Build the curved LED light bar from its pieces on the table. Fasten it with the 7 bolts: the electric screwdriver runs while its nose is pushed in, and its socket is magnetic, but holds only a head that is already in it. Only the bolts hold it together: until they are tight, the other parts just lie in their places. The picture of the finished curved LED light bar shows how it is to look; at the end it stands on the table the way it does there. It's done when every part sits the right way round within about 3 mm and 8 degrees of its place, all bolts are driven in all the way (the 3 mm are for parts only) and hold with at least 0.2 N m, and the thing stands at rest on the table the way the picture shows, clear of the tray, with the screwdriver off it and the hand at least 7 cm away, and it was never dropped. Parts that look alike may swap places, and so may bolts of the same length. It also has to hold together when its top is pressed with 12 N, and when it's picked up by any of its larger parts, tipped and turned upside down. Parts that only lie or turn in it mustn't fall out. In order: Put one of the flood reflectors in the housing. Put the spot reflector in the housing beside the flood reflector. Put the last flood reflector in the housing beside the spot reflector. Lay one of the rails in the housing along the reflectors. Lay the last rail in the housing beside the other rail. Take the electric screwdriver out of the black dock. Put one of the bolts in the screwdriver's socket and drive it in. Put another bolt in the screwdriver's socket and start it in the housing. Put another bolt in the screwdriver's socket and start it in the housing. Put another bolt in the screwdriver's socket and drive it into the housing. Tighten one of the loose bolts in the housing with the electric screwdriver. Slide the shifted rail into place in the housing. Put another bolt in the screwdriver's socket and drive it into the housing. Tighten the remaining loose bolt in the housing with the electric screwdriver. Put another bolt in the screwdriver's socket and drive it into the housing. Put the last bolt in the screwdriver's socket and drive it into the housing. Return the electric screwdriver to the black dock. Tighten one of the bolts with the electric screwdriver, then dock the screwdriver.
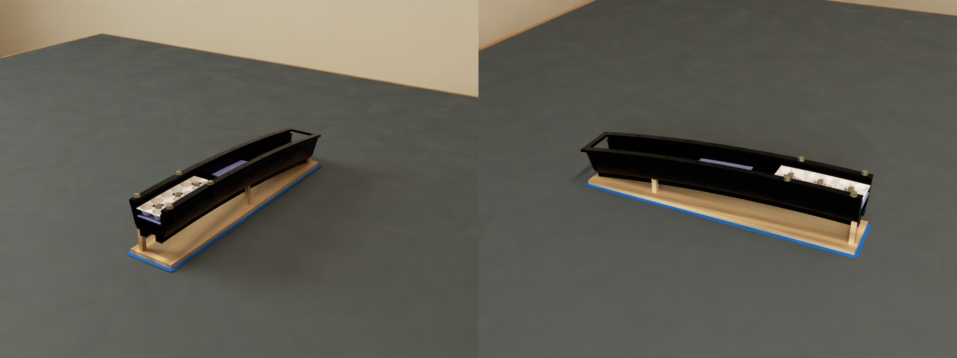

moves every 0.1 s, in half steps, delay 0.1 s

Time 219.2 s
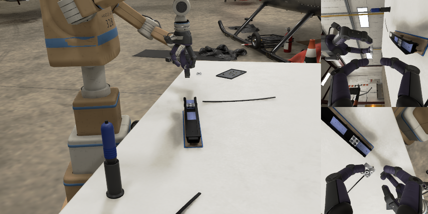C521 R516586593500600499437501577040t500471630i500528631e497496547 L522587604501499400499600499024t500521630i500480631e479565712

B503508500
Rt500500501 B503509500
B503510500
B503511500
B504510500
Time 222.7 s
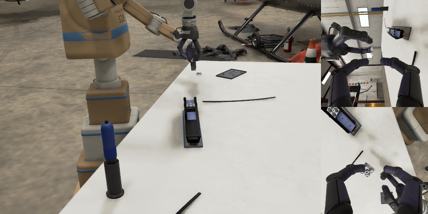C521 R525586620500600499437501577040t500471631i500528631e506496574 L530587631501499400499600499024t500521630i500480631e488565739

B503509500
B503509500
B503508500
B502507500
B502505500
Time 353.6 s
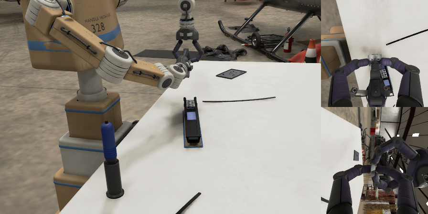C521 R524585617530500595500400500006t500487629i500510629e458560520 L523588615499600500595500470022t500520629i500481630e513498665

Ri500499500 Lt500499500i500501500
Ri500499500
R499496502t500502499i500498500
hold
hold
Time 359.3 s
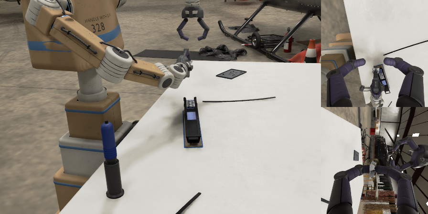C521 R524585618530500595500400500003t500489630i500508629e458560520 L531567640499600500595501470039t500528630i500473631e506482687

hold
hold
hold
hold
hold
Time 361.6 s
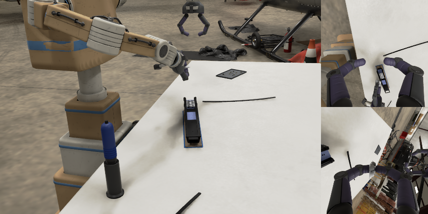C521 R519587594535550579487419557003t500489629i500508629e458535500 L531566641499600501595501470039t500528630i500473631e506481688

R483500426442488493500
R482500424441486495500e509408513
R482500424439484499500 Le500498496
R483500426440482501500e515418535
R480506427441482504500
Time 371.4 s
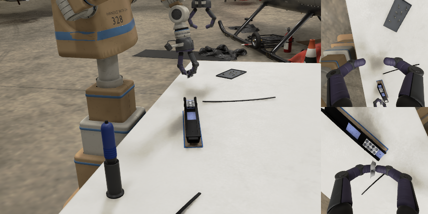C521 R521595585511597480447522582003t500490630i500509630e481495568 L545565685499600501595501470039t500528630i500473631e519481731

R496566500495502506500e525562518
R496568500495502506500
R496568500495502506500e520570518
R496552500
R496528500497500501500
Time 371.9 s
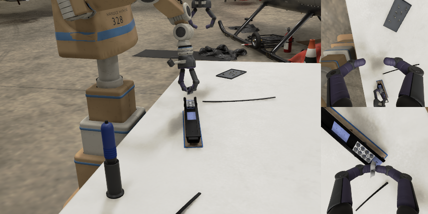C521 R521612585504597476447522582003t500490630i500509630e486507572 L545565685499600501595501470039t500528630i500473631e519481731

hold
R496498498500500500500
R496496498
hold
hold
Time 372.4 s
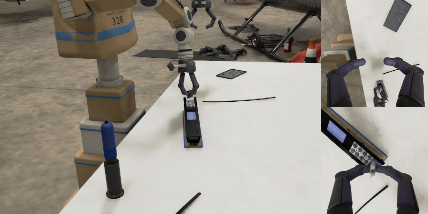C521 R520614585504597476447523581003t500490630i500509630e487511573 L545565685499600501595501470039t500528630i500473631e519481731

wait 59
R497500501
R497504501500502500500
R497506501500504500500
R496506498500512500500
R497502497500522500500
R497500497500530500500
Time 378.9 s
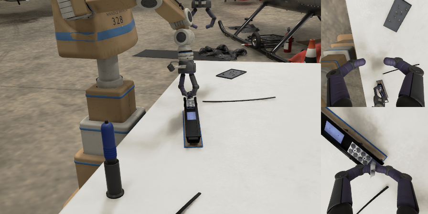C521 R520615585503597475450523583003t500490630i500509630e487512574 L545565685499600501595501470039t500528630i500473631e519481731

R500500496500532500500
R500500496500534500500
R500500496500534500500
R500500496500532500500
R500500496500532500500
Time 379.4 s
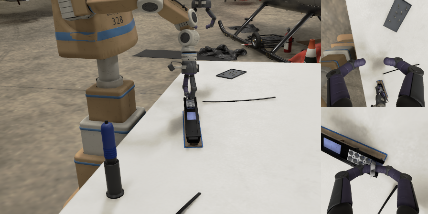C521 R521616584495597476476523594003t500490630i500509630e488516575 L545565685499600501595501470039t500528630i500473631e519481731

R499500497500532500500
R497502497501530498500
R497502497501524498500
R498500495500518500500
R497498497500510500500
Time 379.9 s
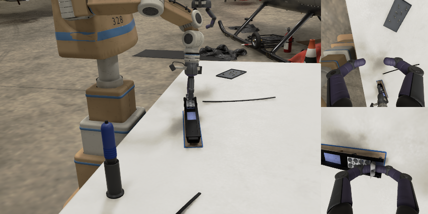C521 R521617583490597478501522598003t500490630i500509630e488519576 L545565685499600501595501470039t500528630i500473631e519481731

hold
hold
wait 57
R496498498
R497498497
hold
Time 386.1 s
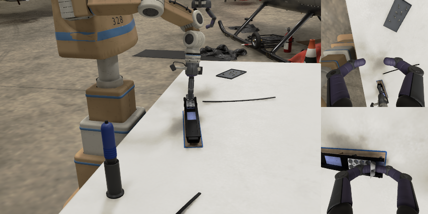C521 R521617583489597478505522597003t500490630i500509630e488520576 L545565685499600501595501470039t500528630i500473631e519481731

hold
hold
Rt500499500i500501500
R498496505t500496500i500504500
R497496512t500499500i500501500
R496498514t500497500i500504500
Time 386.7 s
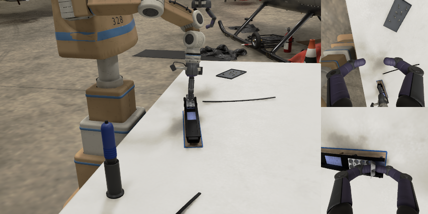C521 R521617583489597479505522597005t500488630i500510630e488520577 L545565685499600501595501470039t500528630i500473631e519481731

R495498511t500494500i500507500
R496498509t500490501i500510501
R497498507t500495500i500506501
R498498505t500493500i500508500
R498498504t500496500i500505500
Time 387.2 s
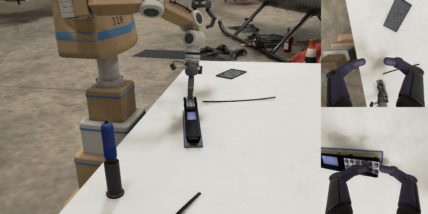C521 R521617586489597478505522597023t500479631i500519631e488520579 L545565685499600501595501470039t500528630i500473631e519481731

Rt500495500i500505500
hold
hold
hold
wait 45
R495496496
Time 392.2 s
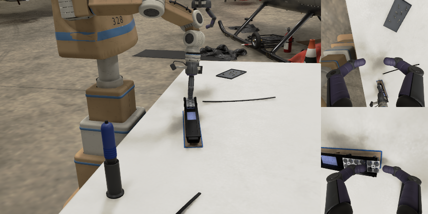C521 R522617587489597478505522597035t500474631i500525631e489520579 L545565685499600501595501470039t500528630i500473631e519481731

R493494490
hold
R496498494
hold
R497498497
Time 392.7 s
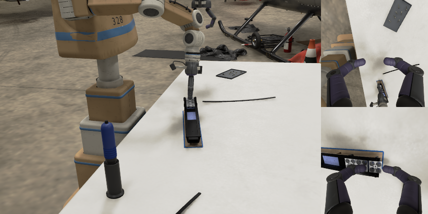C521 R521617585489597478505522597035t500474631i500525631e488520578 L545565685499600501595501470039t500528630i500473631e519481731

R497496497
R495496496
R495494496
R496494494
hold
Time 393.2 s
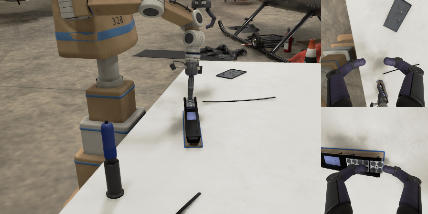C521 R521616584489597479505522597035t500474631i500525631e488520577 L545565685499600501595501470039t500528630i500473631e519481731

hold
hold
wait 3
Ri500500499
hold
hold
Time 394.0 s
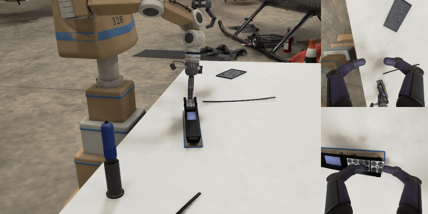C521 R521616584489597478505522597036t500473631i500526630e488520577 L545565685499600501595501470039t500528630i500473631e519481731

hold
Ri500499500
hold
Ri500500501
hold
hold
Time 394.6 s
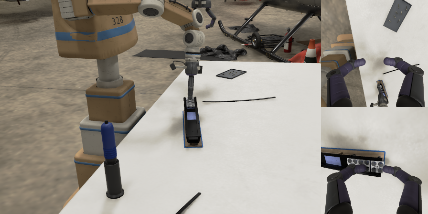C521 R521616584489597478505522597036t500473631i500526631e488520577 L545565685499600501595501470039t500528630i500473631e519481731

hold
hold
hold
Ri500499500
hold
hold
hold
Ri500499499
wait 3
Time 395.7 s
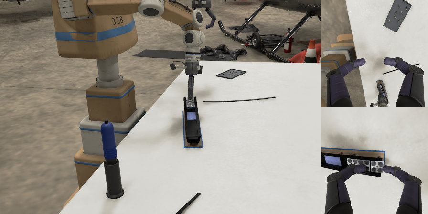C521 R521616584489597479505522597036t500473631i500525630e488520577 L545565685499600501595501470039t500528630i500473631e519481731

hold
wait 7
Ri500500501
hold
hold
hold
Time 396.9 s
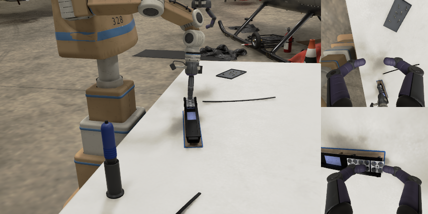C521 R521616584489597478505522597036t500473631i500526631e488520577 L545565685499600501595501470039t500528630i500473631e519481731

hold
hold
R497498501i500500499
R497498503
R496500505
hold
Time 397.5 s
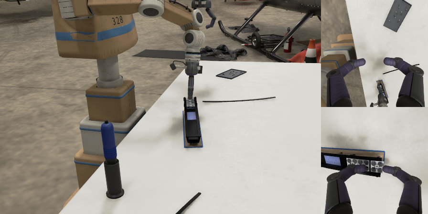C521 R521616585489597478505522597036t500473631i500526630e488520577 L545565685499600501595501470039t500528630i500473631e519481731

R496498498
R497498497
R496500498
R496502500
hold
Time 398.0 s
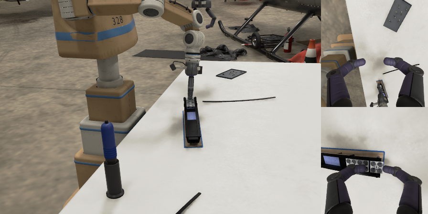C521 R521617585489597479505522597036t500473631i500526630e488520577 L545565685499600501595501470039t500528630i500473631e519481731

hold
R496496498
R497494497
R497494497
hold
hold
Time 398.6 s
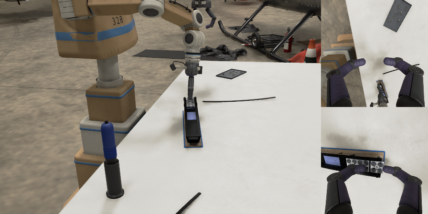C521 R521617584489597478505522597036t500473631i500526630e488520577 L545565685499600501595501470039t500528630i500473631e519481731

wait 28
R496496500
R497494503
R497496501
R497498497
R495498496499500502500
R496500498
